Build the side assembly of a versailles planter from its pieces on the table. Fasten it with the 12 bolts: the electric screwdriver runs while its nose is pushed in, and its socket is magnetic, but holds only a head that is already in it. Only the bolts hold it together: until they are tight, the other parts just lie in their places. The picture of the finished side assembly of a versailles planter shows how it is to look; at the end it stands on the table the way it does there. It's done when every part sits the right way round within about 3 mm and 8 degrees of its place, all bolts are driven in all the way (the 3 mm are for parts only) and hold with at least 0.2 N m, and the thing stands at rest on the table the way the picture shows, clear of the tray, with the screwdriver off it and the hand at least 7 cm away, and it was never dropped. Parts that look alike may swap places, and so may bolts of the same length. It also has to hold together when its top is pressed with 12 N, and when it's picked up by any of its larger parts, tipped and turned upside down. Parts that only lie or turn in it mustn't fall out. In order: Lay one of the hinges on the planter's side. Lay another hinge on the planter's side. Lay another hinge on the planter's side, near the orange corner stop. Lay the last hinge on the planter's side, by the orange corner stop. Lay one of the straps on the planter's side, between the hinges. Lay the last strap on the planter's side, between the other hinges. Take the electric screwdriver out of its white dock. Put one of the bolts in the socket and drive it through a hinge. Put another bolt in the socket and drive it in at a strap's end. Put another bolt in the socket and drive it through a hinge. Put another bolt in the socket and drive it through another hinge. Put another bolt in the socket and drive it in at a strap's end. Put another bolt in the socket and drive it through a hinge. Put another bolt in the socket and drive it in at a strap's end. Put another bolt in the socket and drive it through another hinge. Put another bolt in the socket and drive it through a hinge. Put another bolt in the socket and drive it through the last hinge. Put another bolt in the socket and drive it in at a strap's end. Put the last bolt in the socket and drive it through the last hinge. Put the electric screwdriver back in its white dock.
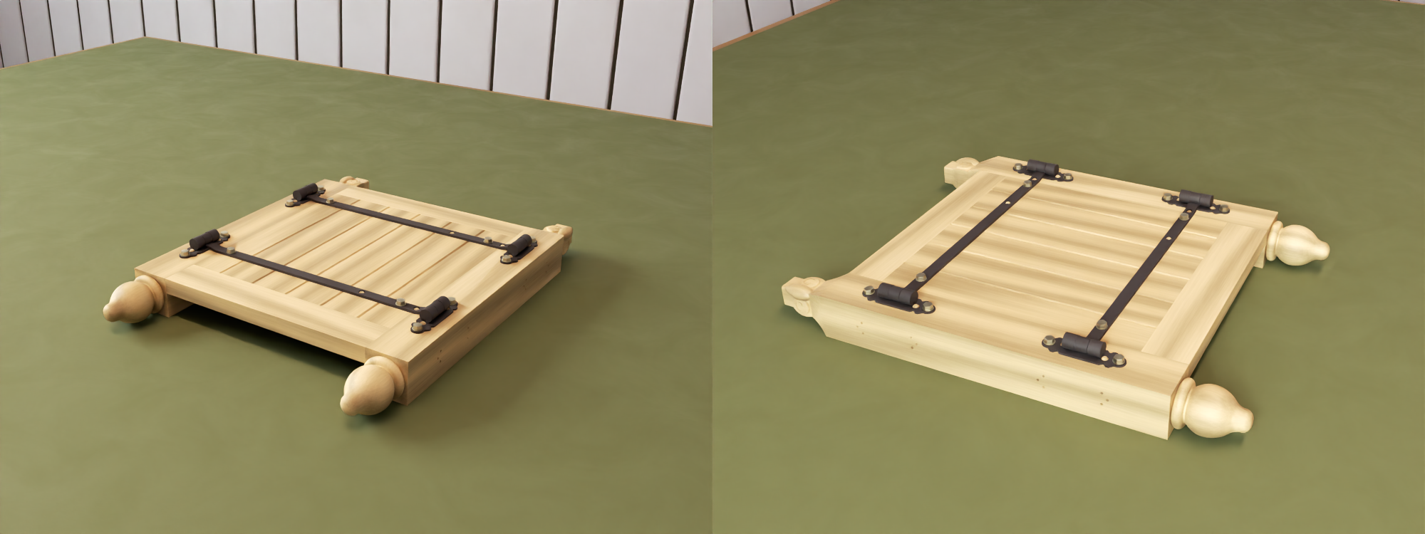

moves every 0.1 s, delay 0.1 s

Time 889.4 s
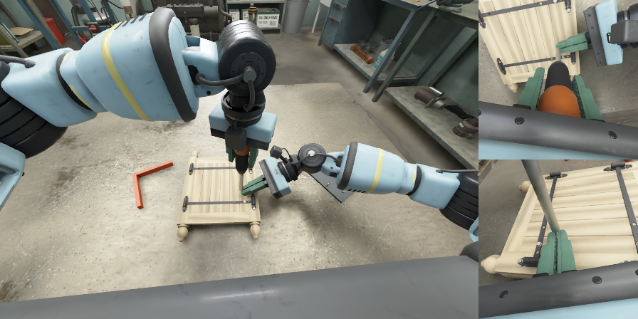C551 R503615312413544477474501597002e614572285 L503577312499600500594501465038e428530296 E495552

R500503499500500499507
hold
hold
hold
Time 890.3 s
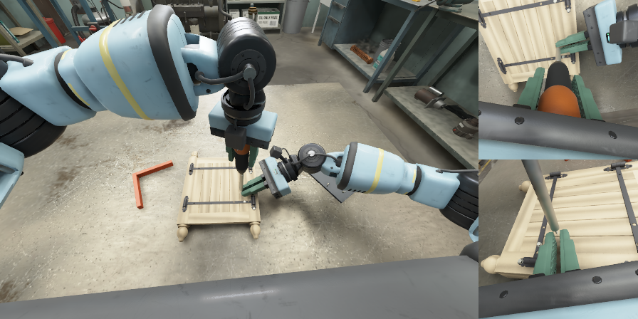C551 R503615312413544477475501597007e614572285 L502576312499600500594501465038e428530296 E495552

R511495503 L482490496
R521487506 L469493491
R530482508500500499500 L459498487
R538483507501500494500 L454502485
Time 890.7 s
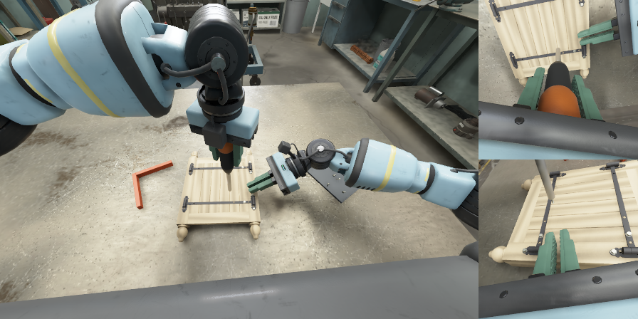C552 R507614310414545478476501597007e613572278 L489575306500600501594501465038e416531291 E495552

R544488505502500488500 L454503485
R547495502502501481500e521466491 L459504487
R549501500503501474500 L466505490e468503483
R554505500504502469500 L476505493
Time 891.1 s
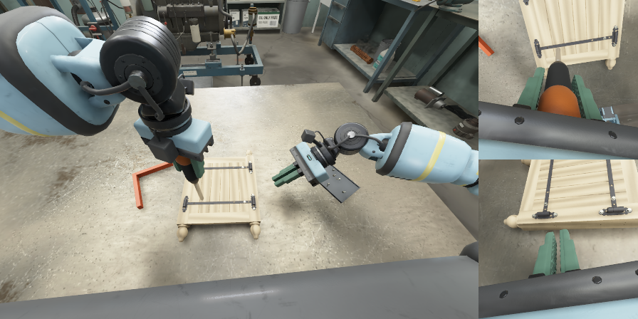C552 R527610312426564480477503597007e623560274 L470577300500600501594500465038e397533284 E495552

R557507500504502468500 L486504497
R559510500504502468500 L494503499
R560508501505503468500
R559507501506503468500
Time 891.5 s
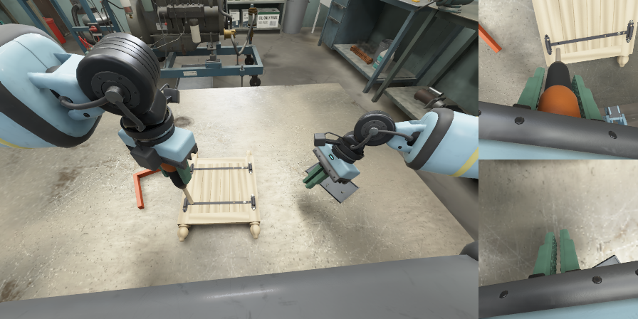C551 R555611316463592487482507598007e632547274 L468578302499600500594501465038e394533283 E495552

R557506501507503468500
R554506501507503469500
R550505501506503471500
R537506501505502478500
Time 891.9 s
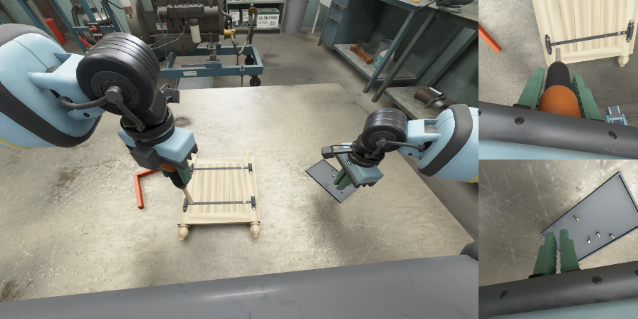C551 R580614316507600498490503599007e635544271 L468578302499600500594501465038e394533283 E495552

R524508501504501485500
R512508500502501492500
R503505500
hold
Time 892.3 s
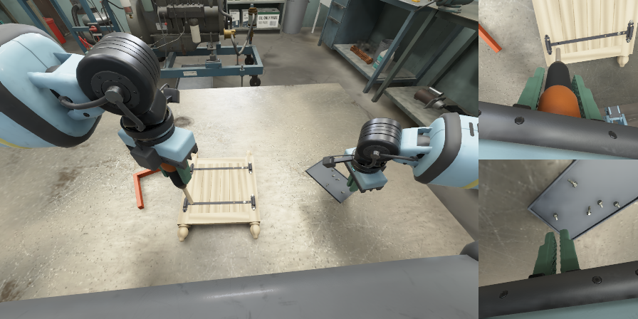C551 R589616317526597502493500600007e635545271 L468578302499600500594501465038e394533283 E495552

R500501500
hold
hold
hold
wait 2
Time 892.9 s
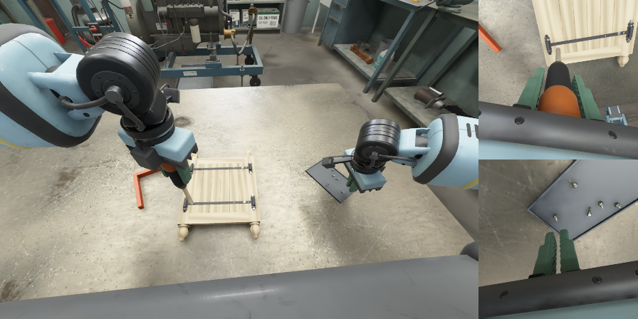C551 R589617317526597502492500600007e634545271 L468578302499600500594501465038e394533283 E495552

hold
hold
hold
hold
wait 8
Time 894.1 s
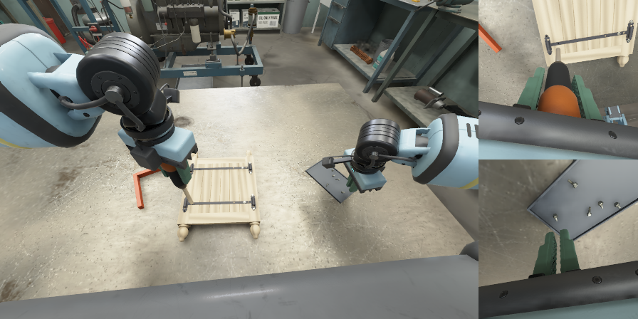C551 R589617317526597502492500600007e634545271 L468578302499600500594501465038e394533283 E495552

hold
hold
hold
hold
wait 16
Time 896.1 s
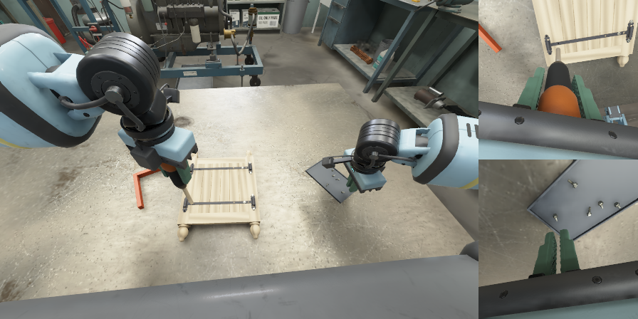C551 R589617317526597502492500600007e634545271 L468578302499600500594501465038e394533283 E495552

hold
hold
hold
hold
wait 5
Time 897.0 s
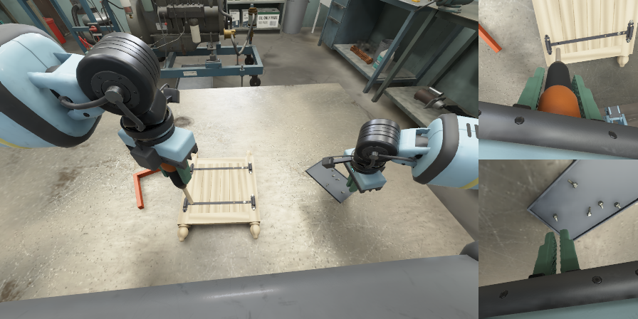C551 R589617317526597502492500600007e634545271 L468578302499600500594501465038e394533283 E495552

hold
hold
hold
hold
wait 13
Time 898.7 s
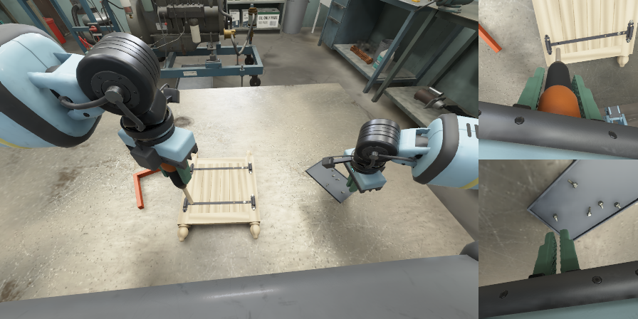C551 R589617317526597502492500600007e634545271 L468578302499600500594501465038e394533283 E495552

hold
hold
hold
hold
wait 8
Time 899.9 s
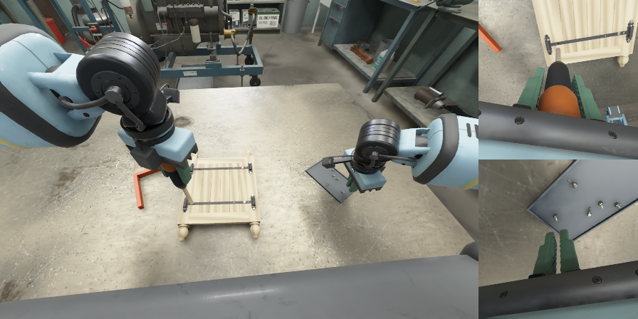C551 R589617317526597502492500600007e634545271 L468578302499600500594501465038e394533283 E495552

hold
hold
hold
hold
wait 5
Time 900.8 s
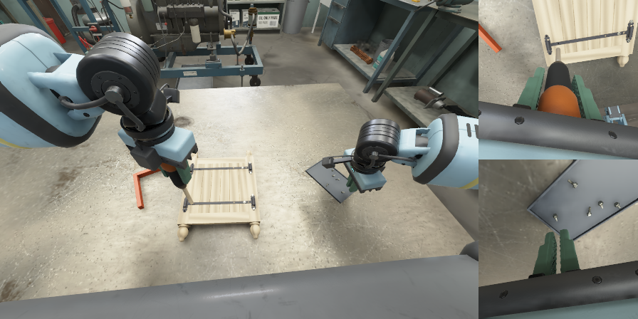C551 R589617317526597502492500600007e634545271 L468578302499600500594501465038e394533283 E495552

hold
hold
hold
hold
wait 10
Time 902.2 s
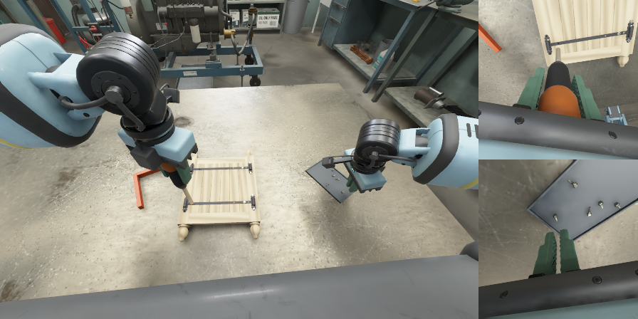C551 R589617317526597502492500600007e634545271 L468578302499600500594501465038e394533283 E495552

hold
hold
hold
hold
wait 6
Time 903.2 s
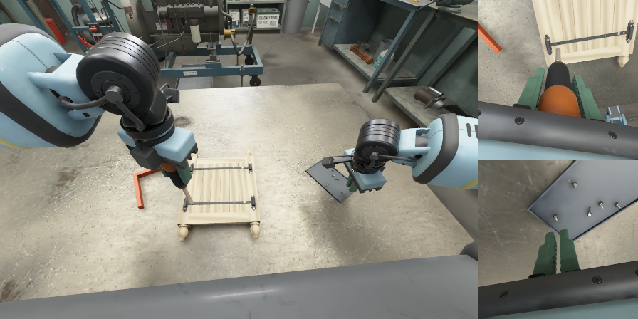C551 R589617317526597502492500600007e634545271 L468578302499600500594501465038e394533283 E495552

hold
hold
hold
hold
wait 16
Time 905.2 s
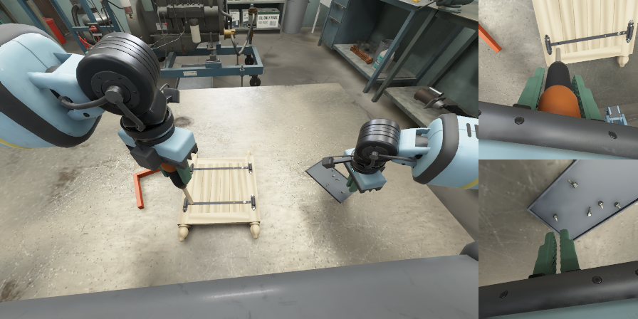C551 R589617317526597502492500600007e634545271 L468578302499600500594501465038e394533283 E495552

hold
hold
hold
hold
hold
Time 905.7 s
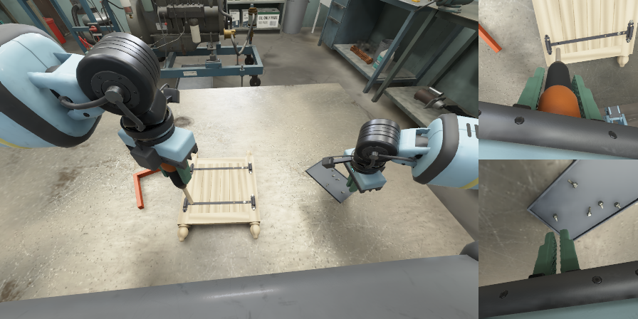C551 R589617317526597502492500600007e634545271 L468578302499600500594501465038e394533283 E495552

hold
hold
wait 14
R500500500500500500503
R500504500500500500503 L500501501
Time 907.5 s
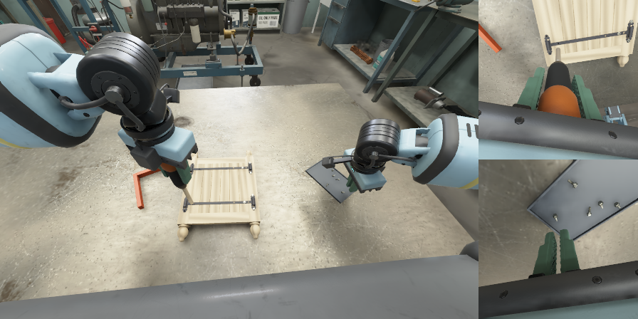C551 R589617317526597502492500600007e634545271 L468578302499600500594501465038e394533283 E495552

R500509499500500500497 L501504503
R500513499 L501506504
R500514500 L501506504
R499510500 L501504503
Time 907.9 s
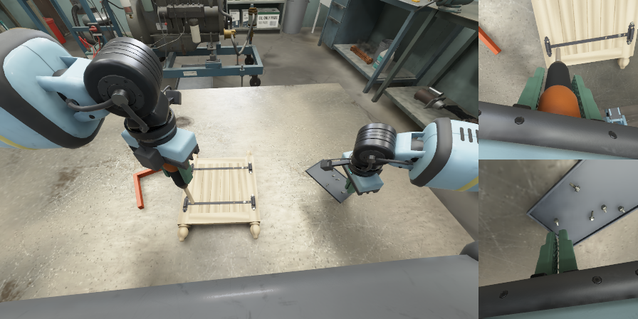C551 R589620316526597502492500600004e634546272 L468579303499600500594501466038e394534283 E495552

R497505500 L500502502
R495502500 L500501501
R494500500 L501502500
R495499500 L501502500
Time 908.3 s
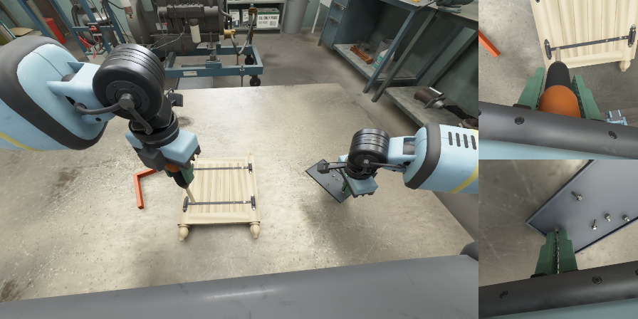C551 R588623317526597502492500600004e633548273 L468581304499600500594501465038e394535283 E495552

R497499499500500500504
R499500500
R501500500500500500503
L500499500
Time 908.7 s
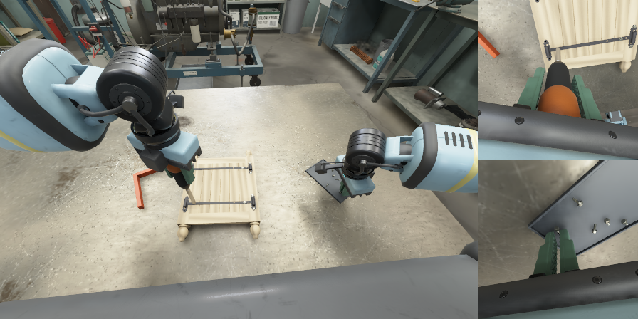C551 R586623316526596502492500600006e632548274 L468582304499600500594501465038e395536284 E495552

R502501500
R502502500
R501503500
R500504499
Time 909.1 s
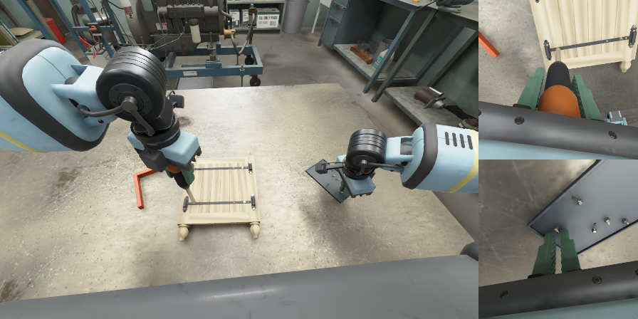C551 R587624317526596502492500600009e633548274 L468582304499600500594501465038e394536284 E495552

R500503499
L500499499
R500502500
hold
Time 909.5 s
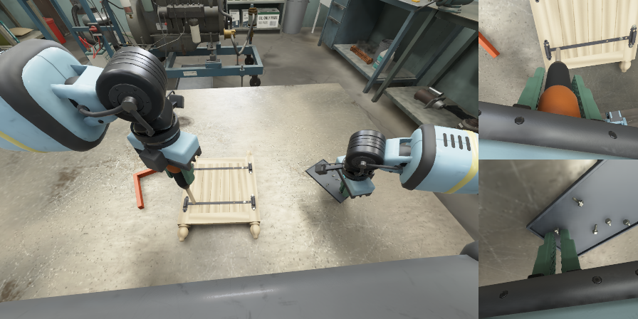C551 R587624317526596502492500600009e633548274 L468582304499600500594501465038e394536284 E495552

hold
L500499500499500500500
hold
hold
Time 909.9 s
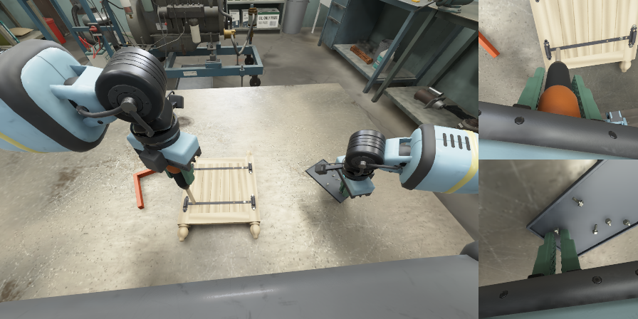C551 R587624317526596502492500600009e632548274 L468582304499600500594501465038e394536284 E495552

hold
hold
hold
hold
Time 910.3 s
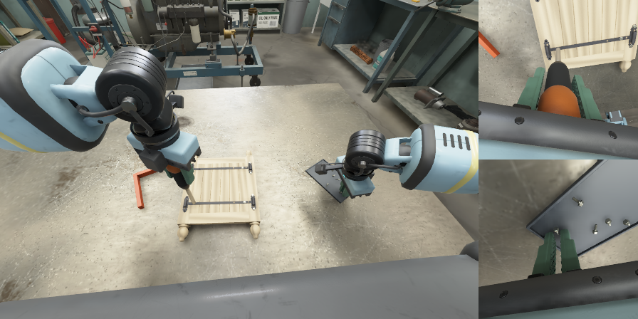C551 R587624317526596502493500600009e632548274 L468582304499600500594501465038e394536284 E495552

hold
hold
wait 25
R501502500500500501503
R501502500500500501503
